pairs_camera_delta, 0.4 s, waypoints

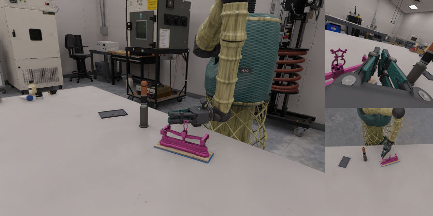R 42 39 878, -96 8 -28, -29 -34 90, 6. Camera 429, 3 -95 -32

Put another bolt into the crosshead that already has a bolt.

position x=+0 y=+3 z=+2 rotation rx=+0.1 ry=+0.1 rz=+0.0 grip=-2
